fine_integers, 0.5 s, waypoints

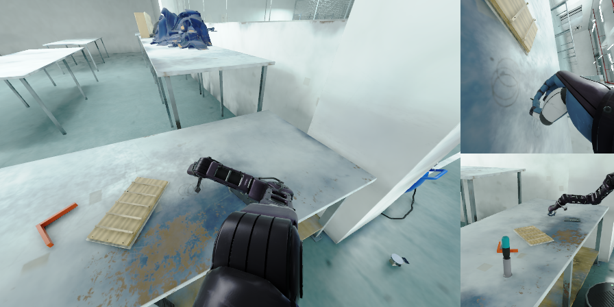R 392 -520 74, -5 -43 -90, 99 -15 1, 0, tips 15 33 90, 16 44 92, 6 37 60, -8 34 54, -18 33 48. Base. Head -70 39. Camera 78 -84 640, 26 -73 -63, -94 -33 0
39249,-51971,7384,21278,18262,-4657,0,1489,3322,9021,1582,4391,9172,573,3656,5981,-791,3378,5386,-1771,3320,4826,0,0,0,-12297,6817

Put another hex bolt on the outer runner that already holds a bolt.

49465,-48271,7335,18208,16971,-7840,56,1524,3331,9016,1551,4283,9123,565,3676,5928,-796,3379,5306,-1812,3395,4729,2,1,-3,-12284,6820
